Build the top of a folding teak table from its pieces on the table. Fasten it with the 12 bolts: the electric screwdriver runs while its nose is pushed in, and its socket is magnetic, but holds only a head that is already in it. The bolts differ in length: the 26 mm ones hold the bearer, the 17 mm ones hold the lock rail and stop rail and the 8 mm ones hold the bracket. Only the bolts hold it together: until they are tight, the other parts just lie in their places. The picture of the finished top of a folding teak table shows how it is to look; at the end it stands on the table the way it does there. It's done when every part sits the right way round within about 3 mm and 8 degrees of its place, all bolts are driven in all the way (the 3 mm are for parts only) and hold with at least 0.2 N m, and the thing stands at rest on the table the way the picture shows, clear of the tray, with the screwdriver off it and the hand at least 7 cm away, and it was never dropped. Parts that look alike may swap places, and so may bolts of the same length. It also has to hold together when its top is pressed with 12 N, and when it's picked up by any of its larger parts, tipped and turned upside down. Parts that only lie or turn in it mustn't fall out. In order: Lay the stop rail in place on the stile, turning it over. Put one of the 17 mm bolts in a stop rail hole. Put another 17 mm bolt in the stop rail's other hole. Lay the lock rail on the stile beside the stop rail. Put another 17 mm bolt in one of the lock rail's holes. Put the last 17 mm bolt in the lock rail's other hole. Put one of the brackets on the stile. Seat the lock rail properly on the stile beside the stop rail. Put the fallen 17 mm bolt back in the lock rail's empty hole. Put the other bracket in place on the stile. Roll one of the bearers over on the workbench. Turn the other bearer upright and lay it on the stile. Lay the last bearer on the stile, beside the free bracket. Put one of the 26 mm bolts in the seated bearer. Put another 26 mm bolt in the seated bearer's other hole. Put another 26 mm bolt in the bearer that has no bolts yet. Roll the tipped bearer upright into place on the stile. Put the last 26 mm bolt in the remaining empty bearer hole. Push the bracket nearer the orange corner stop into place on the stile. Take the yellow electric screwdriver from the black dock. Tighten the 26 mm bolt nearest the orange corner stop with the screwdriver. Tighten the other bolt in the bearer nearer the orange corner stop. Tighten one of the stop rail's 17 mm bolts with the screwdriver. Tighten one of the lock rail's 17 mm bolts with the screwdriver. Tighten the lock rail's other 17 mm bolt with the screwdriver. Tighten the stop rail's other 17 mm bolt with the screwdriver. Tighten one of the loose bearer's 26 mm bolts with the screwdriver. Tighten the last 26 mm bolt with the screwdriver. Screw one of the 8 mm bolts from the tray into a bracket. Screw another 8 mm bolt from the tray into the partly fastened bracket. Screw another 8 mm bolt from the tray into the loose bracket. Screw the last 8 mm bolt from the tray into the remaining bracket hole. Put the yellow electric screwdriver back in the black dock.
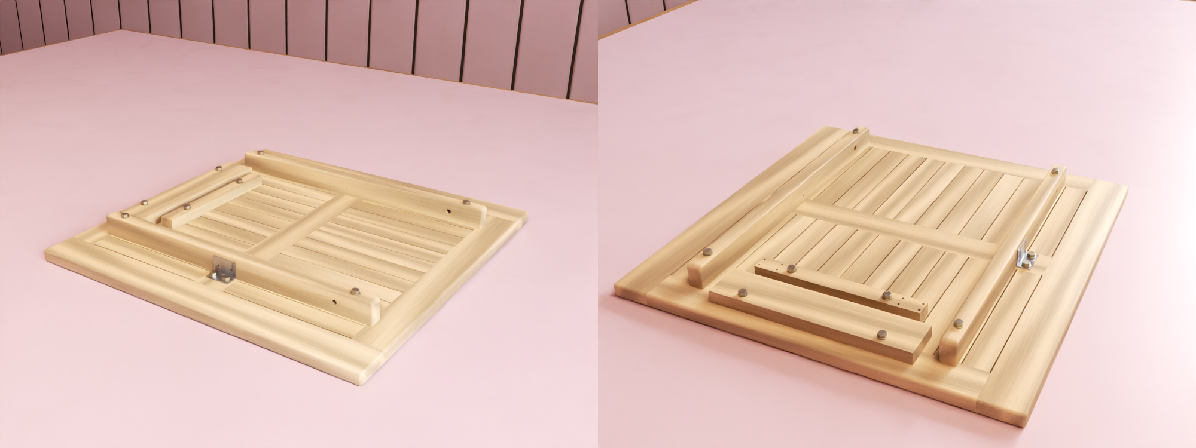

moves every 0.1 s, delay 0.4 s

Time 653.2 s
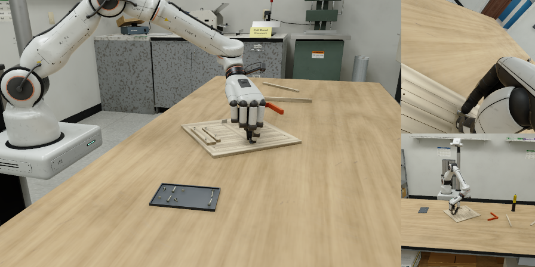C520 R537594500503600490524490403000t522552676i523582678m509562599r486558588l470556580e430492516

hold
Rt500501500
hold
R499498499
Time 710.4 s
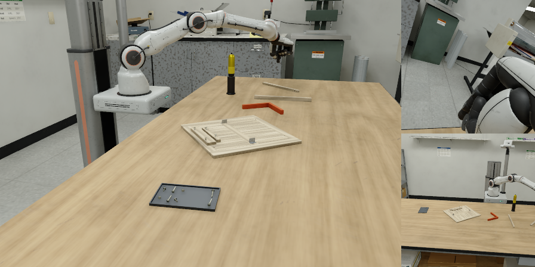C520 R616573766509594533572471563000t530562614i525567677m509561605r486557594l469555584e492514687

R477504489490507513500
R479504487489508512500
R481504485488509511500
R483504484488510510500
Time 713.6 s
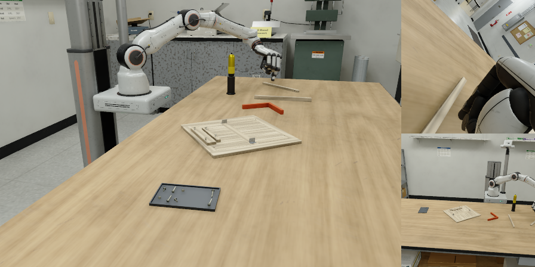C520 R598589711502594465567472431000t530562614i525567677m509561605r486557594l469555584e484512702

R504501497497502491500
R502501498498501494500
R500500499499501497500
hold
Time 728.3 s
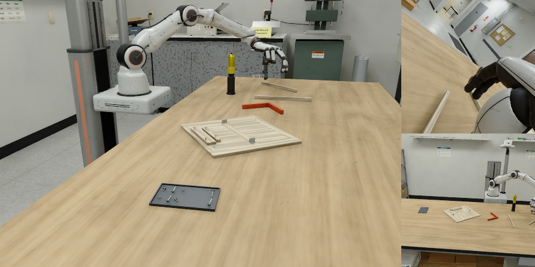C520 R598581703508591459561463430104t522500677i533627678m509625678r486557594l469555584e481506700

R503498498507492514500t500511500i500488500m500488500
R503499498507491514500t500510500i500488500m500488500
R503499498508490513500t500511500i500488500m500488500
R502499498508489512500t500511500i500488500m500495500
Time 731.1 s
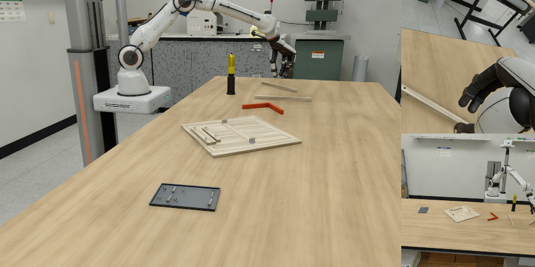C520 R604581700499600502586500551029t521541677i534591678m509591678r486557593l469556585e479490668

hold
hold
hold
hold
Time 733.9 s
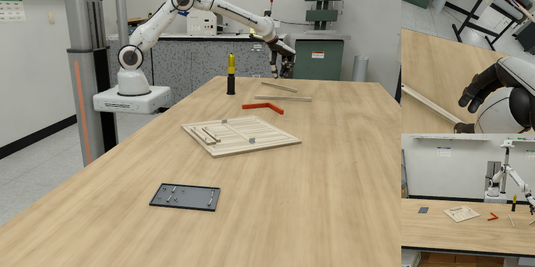C520 R605583699504600502585495553029t521541677i534591678m509591678r486557593l469556585e479489667

R499511499
R499509499
hold
hold
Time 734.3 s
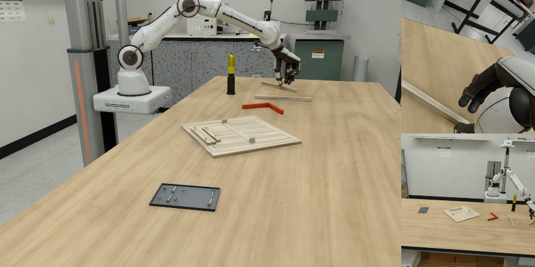C520 R610592696504600503585495553029t521541677i534591678m509591678r486557593l469556585e484495665

hold
hold
hold
hold
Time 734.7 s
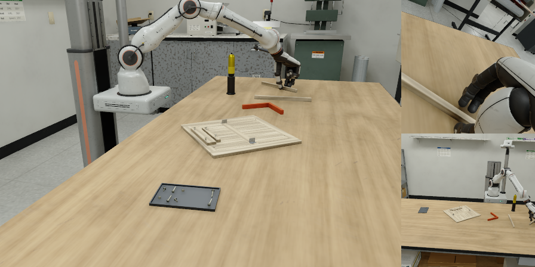C520 R611596696505600503585494553029t521541677i534591678m509591678r486557593l469556585e485497665

R499500500
R499501500
R499502499
R499502499
R499501499
R499499500
hold
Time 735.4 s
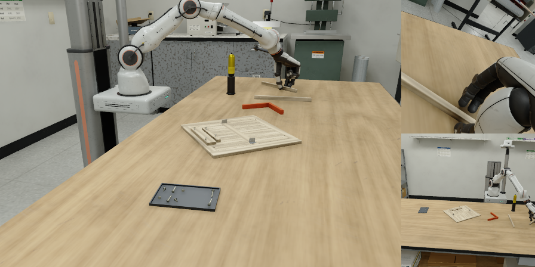C520 R611596696505600503585494553029t521541677i534591678m509591678r486557593l469556585e486497666

hold
hold
Rt501501499
R499499499
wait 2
Rt500499501
hold
R499497500
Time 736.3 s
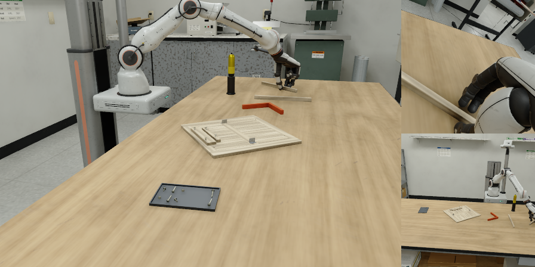C520 R611597696505600503585494553027t522542676i534591678m509591678r486557593l469556585e486497666

Rt500503500i500495500m500495500
Rt500506500
Ri500495500m500494500
Rt500505500i500495500m500494500
Rt500505500i500495500m500495500
R499498499t500505500i500494500m500494500
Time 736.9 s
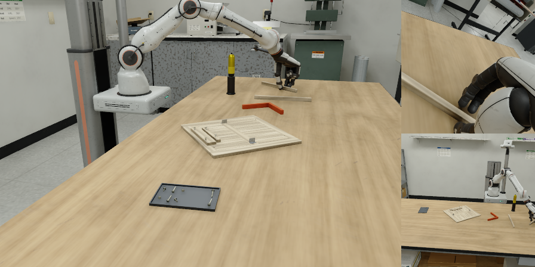C520 R611596696505600503585494553024t522543677i534589678m509589678r486557593l469556585e486497666

Rt499505500i500494500m500494500
Rt499500500i500497500m500498500
R499499499t500505498i499498499m500499498l501500499
Rt501509496i499497498m500498497r500501496l501501496
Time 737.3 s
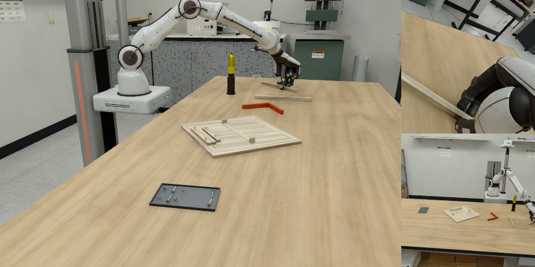C520 R611596696505600503585494553011t522550677i534582678m509582678r486557593l469556585e486497666

Rt501512496m500497498r500500496
Rt501510497i499496498m500496498r500500496l501501496
Rr500500496l501501497
Rt501508498m499495498r500500496l501501497
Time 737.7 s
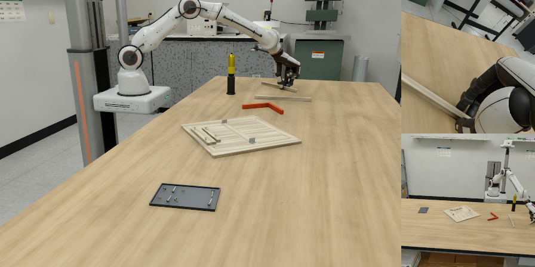C520 R611596696505600503585494553009t522550677i534580678m509580678r486557593l470556584e486497665

Rr500501496l500501497
Rr499501496l500500497
Rm500496499r499501496l500501497
Rr499501496l500501497
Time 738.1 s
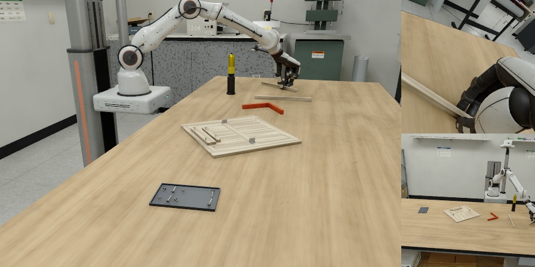C520 R611596696505600503585494553008t522552676i534580678m509580678r486557588l470557579e486497665

Rr500501497l500501497
Rr500502498
Rr500502498
hold
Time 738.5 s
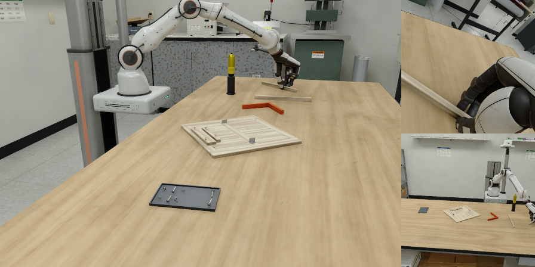C520 R611596696505600503585494553008t522551676i533580678m509580678r486558583l469558575e486497665

Rr499502499
hold
Rt500509498
R499496500
R499493500
R499486499
R499481499
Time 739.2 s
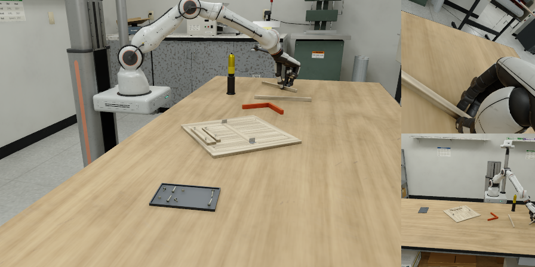C520 R611596696505600503585494553008t522551676i533580678m509580678r485561580l469559573e486497665

R499478500
R499480500
R499487500
hold
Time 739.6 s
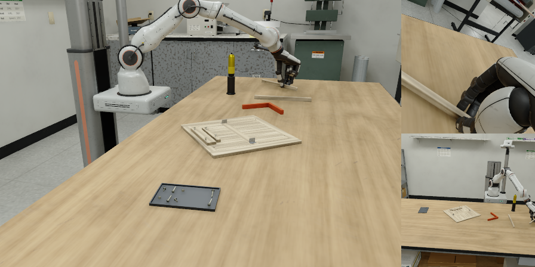C520 R611593696505600503585494553008t521551677i533580678m509580678r485561580l469559573e485496665

hold
hold
hold
hold
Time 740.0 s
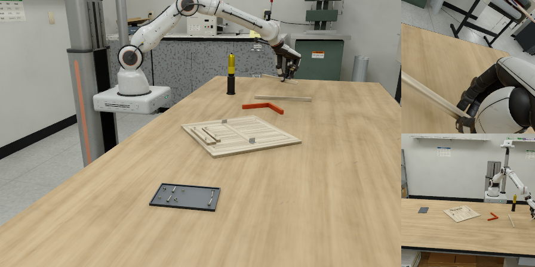C520 R611586696505600503585494553008t521551677i533580678m509580678r485561580l469559573e483494665

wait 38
R497498496500501500500
R495498491500502500500
R492497483500504500500
R489496475500506500500
R485496465500508500500
R482495458500510500500
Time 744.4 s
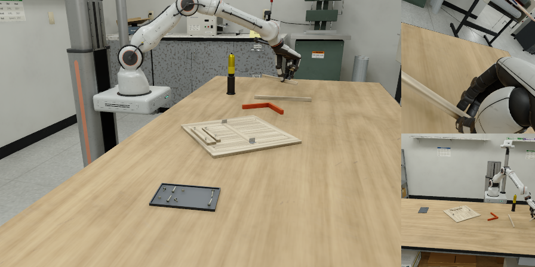C520 R610586695505600503585494552008t521551677i533580678m509580678r485561580l469559573e483493665

R480495455500511500500
R479495455500511501500
R479496455499511501500
R481496454499511501500
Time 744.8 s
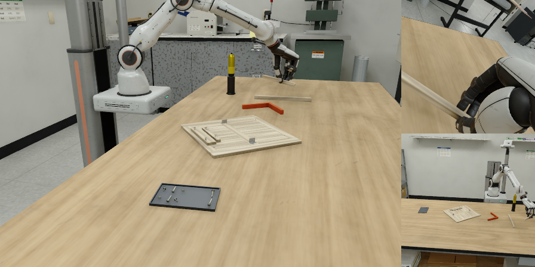C520 R605585683505600503590494542008t521551677i533580678m509580678r485561580l469559573e478488662

R481496455499511501500
R481496454499511501500
R481497454499511501500
R481498454499511501500
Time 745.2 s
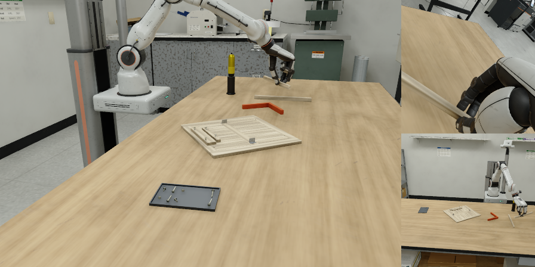C520 R597584665506600503596493528008t521551677i533580678m509580678r485561580l469559573e469480657

R480498453499512501500
R480497454499512500500
R480497454499511500500
R481498456499511501500
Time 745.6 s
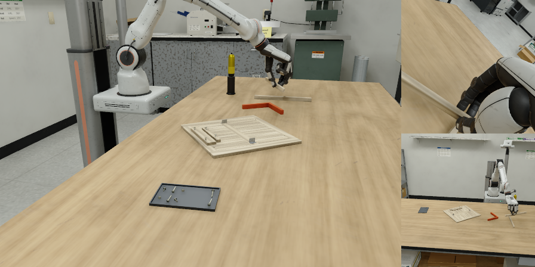C520 R588583643506600502599494509008t521551677i533580678m509580678r485561580l469559573e461475652

R480498454499511501500
R480497455499511501500
R480498455499511501500
R481498456499511501500
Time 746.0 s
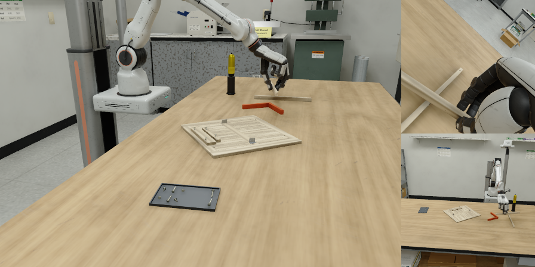C520 R580582623507600501599494491008t521551677i533580678m509580678r485561580l469559573e455472649

R481498455499512501500
R481498454499512500500
R480499454499511500500
R480499455499511501500
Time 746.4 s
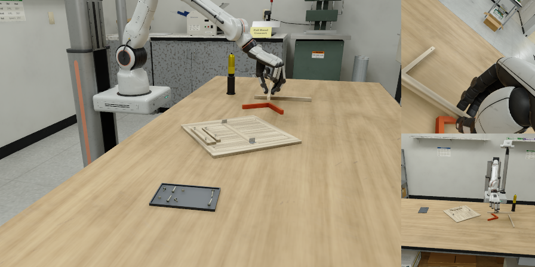C520 R571581603506600500597494475008t521551677i533580678m509580678r485561580l469559573e451471645

R481499455499512501500
R481499454499512500500
R480499453499511500500
R480500455499511501500
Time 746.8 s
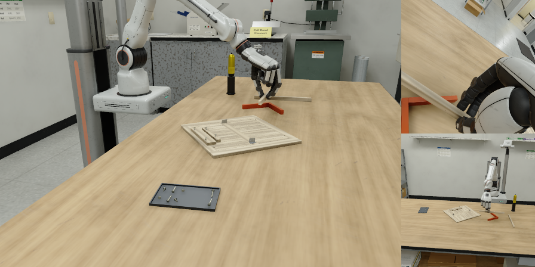C520 R562581583506600499591494458008t521552677i533580678m509580678r485561580l469559573e448471641

R481500455499512501500
R481500455499511501500
R481499454499511500500
R481500455499512500500
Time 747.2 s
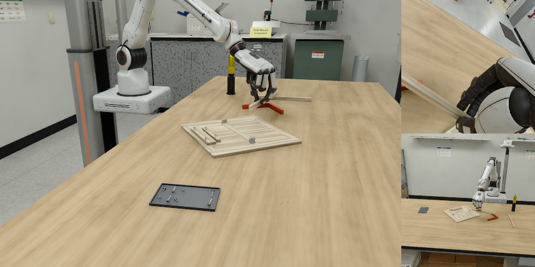C520 R554581563505600498582495443008t521552677i533580678m509580678r485561580l469559573e447472636

R480500455498512500500
R480500455498511501500
R480500455499511501500
R481501454499512500500
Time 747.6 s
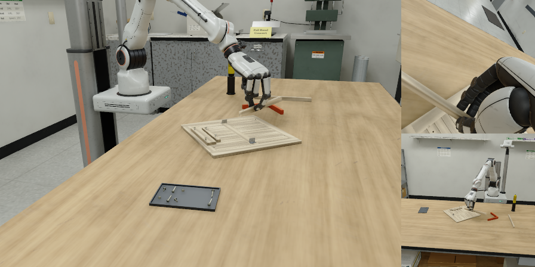C520 R546581544505600498571495430008t521552677i533580678m509580678r485561580l469559573e448474630

R481502454499512500500
R481501455498512501500
R482502458498511501500
R485504463498509500500
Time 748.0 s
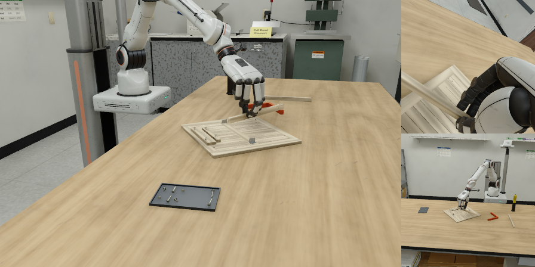C520 R537582524504600497558496418008t521552677i533580678m509580678r485561580l469559573e449478623

R488507471499507500500
R492508480499505500500
R496508489498503500500
R499506496
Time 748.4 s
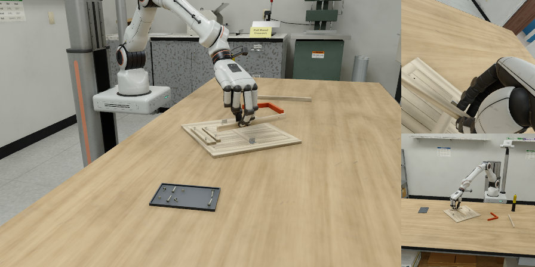C520 R529584505503600496543496410008t521552677i533580678m509580678r485561580l469559573e450484614

R500503500
R500500501
hold
hold
